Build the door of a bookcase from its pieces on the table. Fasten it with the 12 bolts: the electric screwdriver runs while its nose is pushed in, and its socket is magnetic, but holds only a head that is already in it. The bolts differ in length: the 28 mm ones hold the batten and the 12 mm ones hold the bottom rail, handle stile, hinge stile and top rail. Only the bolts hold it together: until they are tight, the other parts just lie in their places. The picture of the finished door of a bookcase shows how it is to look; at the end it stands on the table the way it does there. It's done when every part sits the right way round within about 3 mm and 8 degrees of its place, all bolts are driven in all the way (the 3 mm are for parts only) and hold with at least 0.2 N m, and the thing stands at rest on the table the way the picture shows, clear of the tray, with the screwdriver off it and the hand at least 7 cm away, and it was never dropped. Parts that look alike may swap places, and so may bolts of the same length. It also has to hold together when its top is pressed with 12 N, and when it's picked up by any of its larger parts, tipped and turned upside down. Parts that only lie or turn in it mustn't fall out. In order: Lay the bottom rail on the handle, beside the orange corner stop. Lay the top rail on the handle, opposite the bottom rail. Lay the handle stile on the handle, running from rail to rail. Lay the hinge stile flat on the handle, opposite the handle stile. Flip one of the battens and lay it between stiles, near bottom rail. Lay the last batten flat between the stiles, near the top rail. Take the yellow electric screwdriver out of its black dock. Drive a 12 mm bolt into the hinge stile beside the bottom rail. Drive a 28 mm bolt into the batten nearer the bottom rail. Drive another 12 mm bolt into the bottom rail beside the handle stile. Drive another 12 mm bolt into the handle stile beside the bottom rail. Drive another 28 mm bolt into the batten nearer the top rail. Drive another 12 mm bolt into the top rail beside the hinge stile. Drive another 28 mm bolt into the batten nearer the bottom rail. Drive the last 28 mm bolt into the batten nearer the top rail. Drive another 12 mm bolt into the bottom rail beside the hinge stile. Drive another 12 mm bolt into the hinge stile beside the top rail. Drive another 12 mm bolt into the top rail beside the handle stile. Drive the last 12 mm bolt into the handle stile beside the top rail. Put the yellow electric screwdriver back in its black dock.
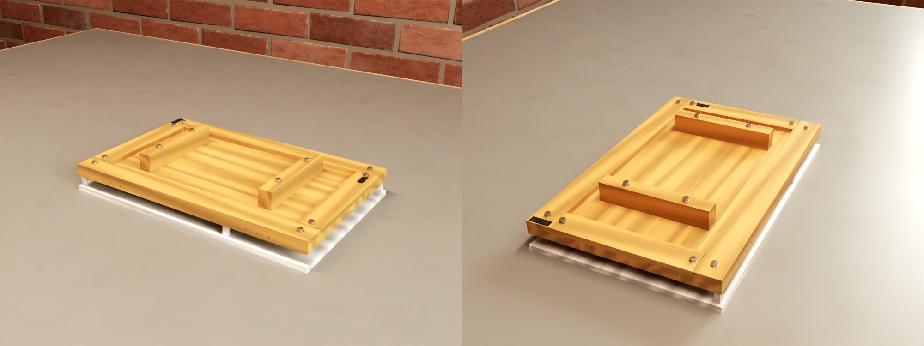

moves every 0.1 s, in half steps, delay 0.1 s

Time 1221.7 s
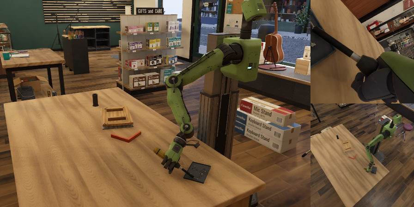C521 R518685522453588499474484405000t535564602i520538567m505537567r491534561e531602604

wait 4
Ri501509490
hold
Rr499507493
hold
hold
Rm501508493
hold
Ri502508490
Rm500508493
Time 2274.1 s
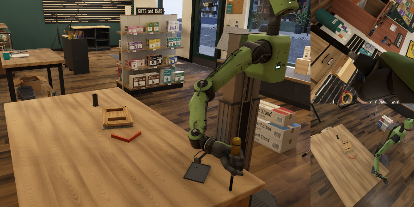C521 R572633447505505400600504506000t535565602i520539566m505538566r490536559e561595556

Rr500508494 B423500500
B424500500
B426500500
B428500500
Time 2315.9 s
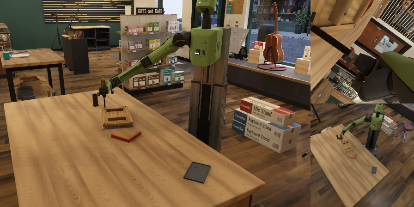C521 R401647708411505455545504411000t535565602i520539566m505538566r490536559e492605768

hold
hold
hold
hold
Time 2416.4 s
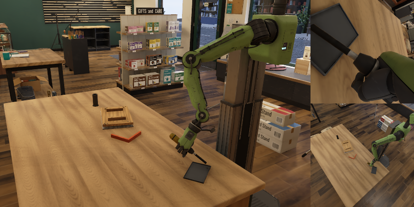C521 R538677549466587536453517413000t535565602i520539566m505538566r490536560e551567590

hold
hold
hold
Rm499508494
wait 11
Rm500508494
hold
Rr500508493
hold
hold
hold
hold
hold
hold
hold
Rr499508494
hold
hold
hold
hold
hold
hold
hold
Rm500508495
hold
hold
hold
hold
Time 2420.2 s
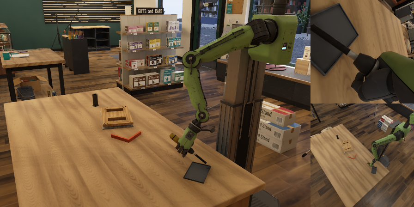C521 R538677549466587536453517413000t535565602i520539566m506538566r490536559e551567590

hold
hold
hold
hold
Rr499508495
Rm500508494
hold
hold
hold
hold
hold
Rr499508494
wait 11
Rr500507493
hold
hold
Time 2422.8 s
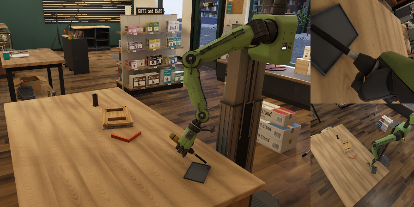C521 R538677549466587536453517413000t535565602i520539566m506538566r490536560e551567590

hold
hold
Rr499508494
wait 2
R498500494499498498500
R493502488498492494500
R487506479498486490500
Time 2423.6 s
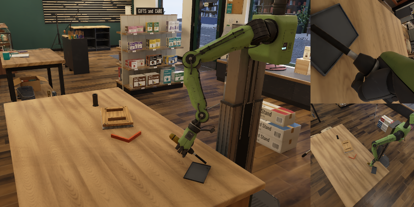C521 R538677548466587535454517413000t535565602i520539566m506538566r490536559e551567590

R483506475497480486500
R479506470496478484500
R478502468495474483500
R481498469496474484500
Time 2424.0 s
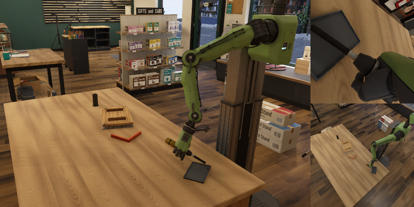C521 R534679543470591529469519407000t535565602i520539566m506538566r490536559e551566587

R482494473497478486500
R487494479497482488500
R491494484496486491500m499508494
R495496489498490494500
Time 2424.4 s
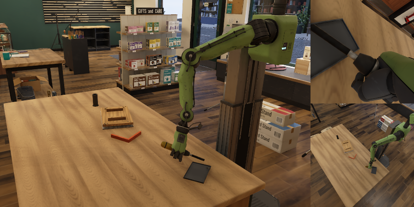C521 R531678538475594523486520403000t535565602i520539566m506538566r490536559e549563584

R498498494r499508495
hold
hold
hold
Rm500508494
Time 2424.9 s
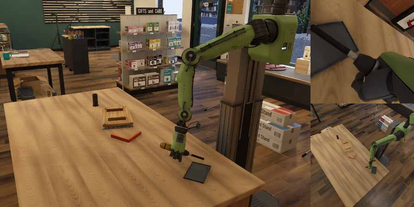C521 R530678537476595522489520403000t535565602i520539566m505538566r490536560e549563583

hold
Rr500508494
hold
hold
hold
Rm500508494
hold
hold
hold
hold
Rm501508494
hold
hold
hold
Rr499507494
Rm499508494
hold
hold
hold
hold
hold
hold
hold
hold
Rm500508495
hold
hold
hold
hold
hold
Rm500508494
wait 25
Ri500508492
hold
hold
hold
hold
hold
Ri501508491
hold
hold
hold
hold
hold
R501498497499500498500
R506494493497496493500
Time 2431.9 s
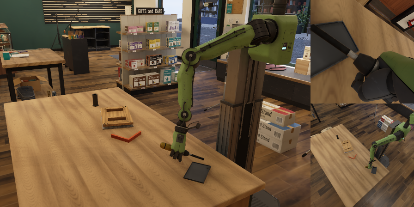C521 R530678537476595522489520403000t535565602i520539566m505538566r490536560e549563583

R512488487497492486500i501508491
R523484482496488480500
R531480481496486474500
R539478484498486468500
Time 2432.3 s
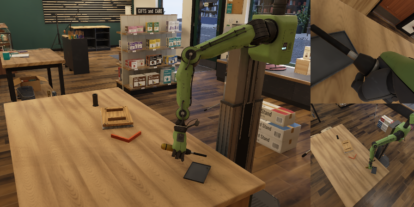C521 R534676534486597519497519402000t535565602i520539566m505538566r490536560e549560581

R545478488499486466500
R551480492498488464500r499508494
R552480500498488464500
R553480508498490464500
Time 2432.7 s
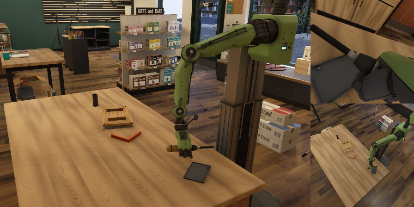C521 R544672532508598518511517402000t535565602i520539566m505538566r490536560e548557578

R553480513498492464500
R553482517497496462500
R553484517495498461500
R553488517491500463500
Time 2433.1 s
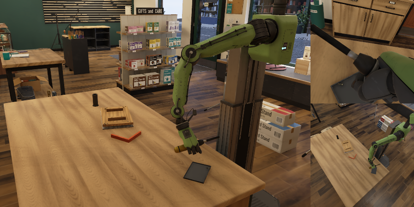C521 R556668535533593518520511403000t535565602i520539566m505538566r490536560e548558579

R552490515490500465500
R553494513486502467500r500508494
R554498510484506466500
R555504508482508466500
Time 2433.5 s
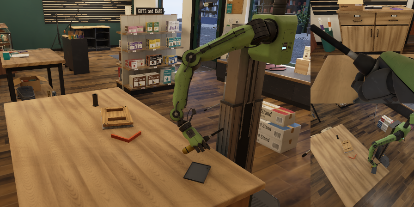C521 R568666538556583510521498402000t535565602i520539566m505538566r490536560e550565585

R556508505481510469500
R558514504482512471500
R561520505480514472500
R561526507481514475500
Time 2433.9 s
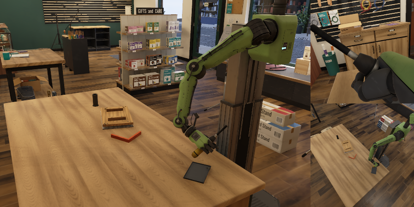C521 R580668538573568495511481402000t535565602i520539566m505538566r491536560e558578592

R561528507485514478500
R555524508489512483500
R544520508493510488500
R526512505495506493500
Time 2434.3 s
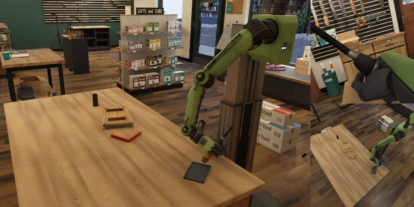C521 R593673539582554481498470405000t535565602i520539566m505538566r491536560e570592595

hold
Rr499508494
R498500501
hold
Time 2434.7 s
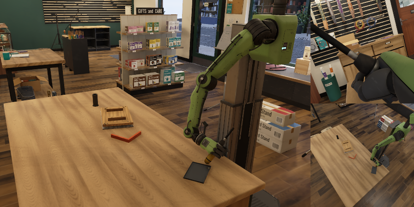C521 R595674540583552479495469405000t535565602i520539566m505538566r490536560e574595595

hold
Rm500508493
hold
hold
hold
hold
Rm500508494
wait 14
Rm499508495
Ri502508491
hold
hold
Ri501508491m500508494
hold
hold
hold
Rm500508494
hold
Ri500508491
hold
hold
hold
hold
hold
hold
hold
hold
Rm501508494
hold
hold
hold
hold
Rm500508494
hold
hold
Ri501508492m499508494
hold
hold
hold
hold
hold
hold
hold
hold
hold
Rm500508494
hold
hold
hold
hold
hold
hold
Rm501508494
Ri502508491
hold
Ri501508491
hold
hold
Rm499508494
hold
hold
hold
hold
hold
hold
hold
hold
hold
Ri500508491
hold
hold
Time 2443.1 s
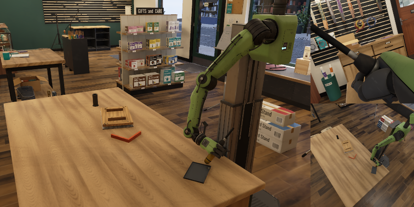C521 R595674540583552479496469405000t535565602i520539566m506538566r490536560e574594595

hold
hold
hold
Ri501508491
hold
hold
Rm501508495
hold
hold
hold
Rm500508494
hold
hold
hold
Rm499508494
hold
hold
hold
hold
hold
hold
hold
hold
hold
Rm500508494
hold
hold
hold
hold
hold
Ri501508491
hold
Rm501508494
hold
hold
hold
hold
Rm500508494
hold
hold
Rm499508494
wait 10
Ri501508492
Rr500508494
hold
hold
Rm501508495
hold
hold
Rm500508494
Ri501508491
Rr499508494
R500498500499500503500
R498492496492496506500m499508494
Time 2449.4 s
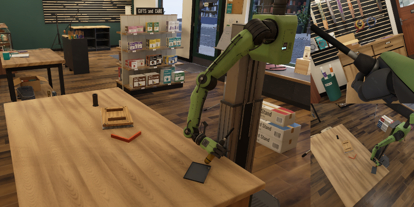C521 R595674540583552479496469405000t535565602i520539566m506538566r491536560e574594595

R495486493484492509500
R493480488478490509500
R492474486474488511500
R492472486470488512500
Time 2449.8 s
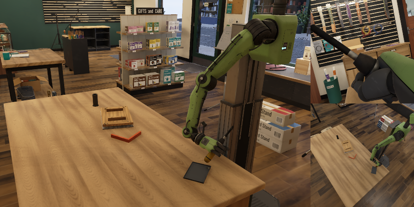C521 R594671538581554477503458409000t535565602i520539566m505538566r490536560e573594594

R490472487467488516500
R491474489467488516500
R491474489467490516500
R492478490467490516500m500508494
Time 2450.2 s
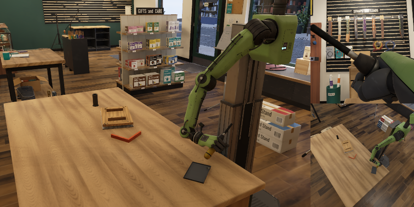C521 R591665535578556472516439422000t535565602i520539566m505538566r490536560e572593590

R492480490468492517500
R494482490468492517500
R493482488468494517500i500508491
R491482489468494517500
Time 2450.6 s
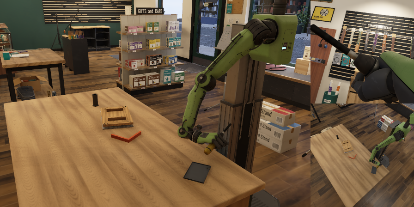C521 R590661532574557463528425440000t535565602i520539566m505538566r490536560e571593588

R491484489468496517500
R492486490468496517500
R492486490468498517500r499508494
R491486489468498517500i501508491
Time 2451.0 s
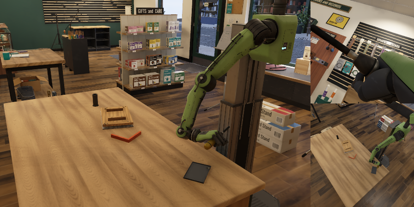C521 R588658529568555452539417460000t535565602i520539566m505538566r490536560e570592585

R493488488469498519500
R493488488469498519500
R491488489469500519500
R492488486469500519500
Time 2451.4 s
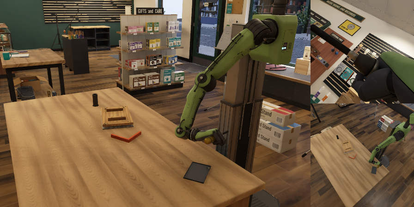C521 R586656526562551440550416480000t535565602i520539566m505538566r490536560e570592583

R492490486470500521500
R491490489470502521500
R489490489470502521500
R490490487470502521500
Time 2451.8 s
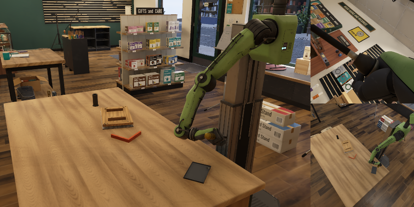C521 R583653523555544429562421498000t535565602i520539566m505538566r490536560e569591582

R490492487472502522500
R491492489472502522500
R489492489472504522500
R487494488472504522500
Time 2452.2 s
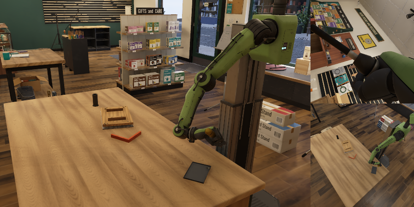C521 R581651520547536419573433513000t535565602i520539566m505538566r490536560e568590580

R487494488473504524500
R488496487474502526500
R488498487474504526500
R487500488474504526500m501508494
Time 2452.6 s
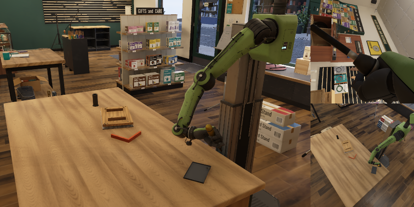C521 R578650517540526412584451523000t535565602i520539566m505538566r490536560e567589580

R487500488474504526500i501508491
R487502488476504527500
R488504487476504527500m500508494
R487506488479506528500
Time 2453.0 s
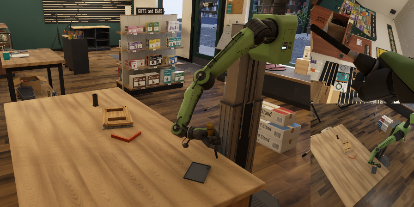C521 R575649514532515407592472527000t535565602i520539566m506538566r490536560e567588579

R487508488481506527500
R487512490483506527500
R491512493486504525500
R491510495489504520500m499508494
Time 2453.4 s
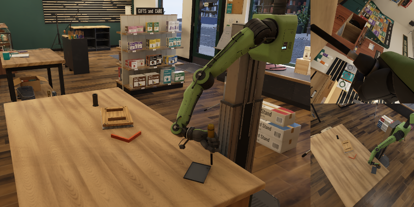C521 R572651512526507404596494526000t535565602i520539566m506538566r490536560e566587580

R492508497493502514500
hold
hold
hold
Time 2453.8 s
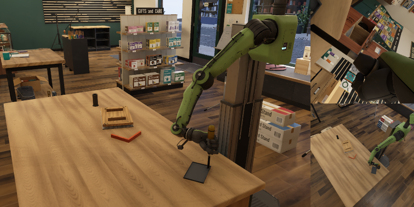C521 R571652511525504403597504525000t535565602i520539566m505538566r490536560e566588580

hold
hold
hold
hold
hold
Rm500508494
hold
hold
hold
hold
hold
hold
hold
hold
hold
Rr500508494
hold
hold
hold
hold
hold
hold
Rr499508494
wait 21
Rr499508494
hold
hold
hold
hold
hold
hold
Rm501508494
hold
hold
Rm500508494
hold
hold
hold
Rm499508494
hold
hold
hold
hold
hold
hold
hold
hold
hold
hold
hold
hold
hold
hold
hold
Rm500508494
hold
hold
hold
Ri500508492
hold
hold
hold
hold
hold
hold
hold
Ri501508491
hold
hold
hold
hold
hold
hold
hold
hold
hold
hold
hold
Ri501508491r500508494
hold
hold
hold
hold
hold
hold
hold
Rr499508494
hold
hold
hold
hold
hold
hold
hold
hold
hold
hold
hold
hold
hold
Rm501508495
hold
hold
Rm500508494
hold
hold
Rm499508494
hold
hold
hold
hold
hold
hold
Rr499508494
hold
hold
hold
hold
hold
hold
hold
hold
Rm500508494
hold
hold
hold
hold
hold
hold
hold
R500502500501502502500
R498508501501504502500
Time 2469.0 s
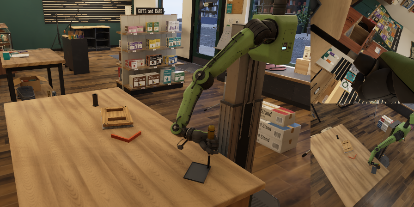C521 R571652511525504403597503525000t535565602i520539566m505538566r490536560e566588580

R497512503502506499500
R499512503502506499500
R499508503
R499504503501502502500
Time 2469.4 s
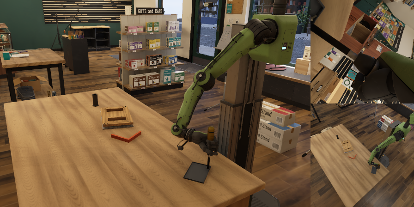C521 R570654511521504402598503521000t535565602i520539566m505538566r490536560e567589580

R498500505
R499500507
R497500508
R499500507
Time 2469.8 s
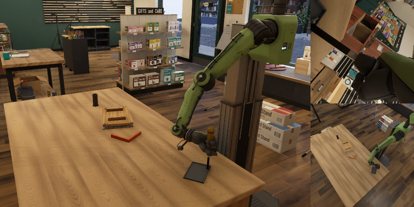C521 R570654512521504402598504521000t535565602i520539566m505538566r490536560e568590580

R499498507
R499498507502500499500
R497498508
R497500508
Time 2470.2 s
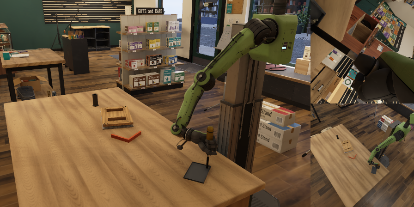C521 R570654514520504402598504521000t535565602i520539566m505538566r490536560e568589581

R499500507
R499500507
R499500507
R499500507
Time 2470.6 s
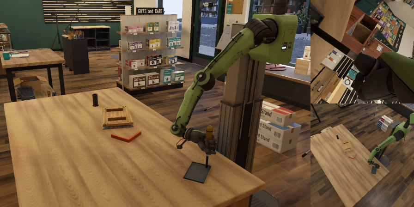C521 R569654515521504402598504521000t535565602i520539566m505538566r490536560e568589581

R500498504500498500500
R503494501500496500500
R501490502502494499500
R499486509502492499500
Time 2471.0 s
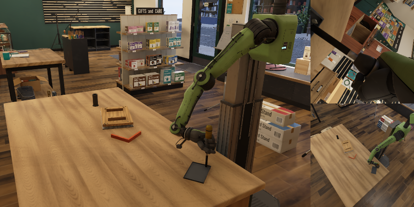C521 R569654516522504402598504522000t535565602i520539566m505538566r490536560e568589582

R496488523499492498500
R493492535498496496500
R491498541498498494500
R492496538498500494500
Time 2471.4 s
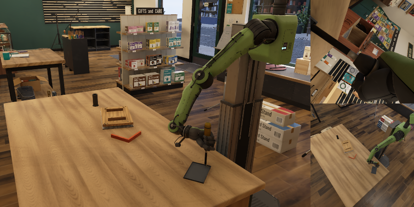C521 R568652520526503404596502526000t535565602i520539566m505538566r490536560e566588583

R496496528
hold
hold
R500500500
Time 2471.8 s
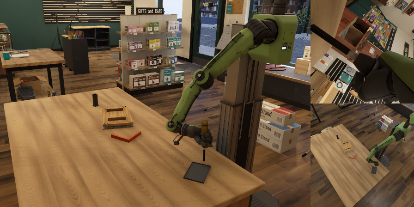C521 R567651526526501404596500526000t535565602i520539566m505538566r490536560e567589584

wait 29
Rr500508495
hold
hold
hold
hold
Rr499508494
hold
hold
hold
hold
hold
hold
hold
hold
hold
hold
hold
hold
hold
hold
hold
hold
hold
hold
hold
hold
Rr499507493
hold
hold
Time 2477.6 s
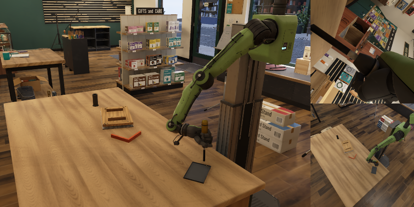C521 R567651526526501404596500526000t535565602i520539566m505538566r490536559e567589584

hold
hold
Rr499508494
hold
hold
hold
hold
hold
hold
hold
hold
hold
Rr500508495
hold
hold
hold
hold
hold
hold
hold
hold
hold
hold
Rr499508494
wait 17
Ri501508492
hold
hold
hold
hold
hold
R500494500502498499500
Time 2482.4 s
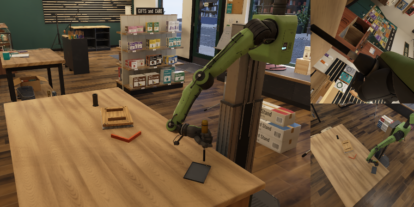C521 R567651526526501404596500526000t535565602i520539566m505538566r490536560e567589584

R503480501500490500500
R499468509504484498500
R488466524513484495500
R474474543525488492500
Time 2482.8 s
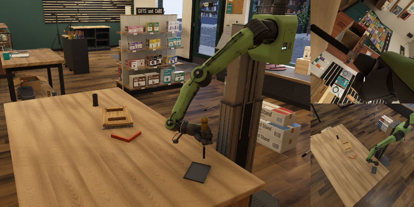C521 R567647527534502406594498534000t535565602i520539566m505538566r490536560e564586585

R462482555532492489500
R455488559537498489500
R452492557537502489500
R453490554537504491500i501508491
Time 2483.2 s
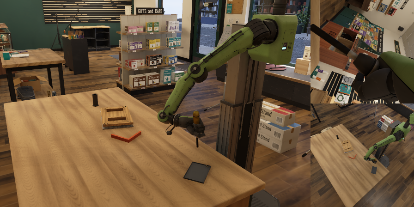C521 R559645539539520410592483536000t535565602i520539566m505538566r490536560e560581587

R456492551538506493500r499507493
R457496548537508496500
R456496546538508497500
R456498546538510497500
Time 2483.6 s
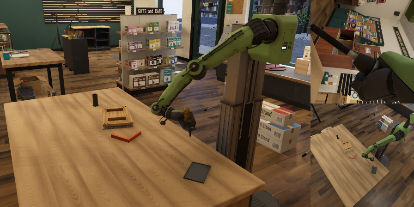C521 R550644549536542416592470525000t535565602i520539566m505538566r490535559e558578589

R458498545538512497500i500508491
R460498545535514496500r499508494
R461496546536514498500
R461494548536514498500
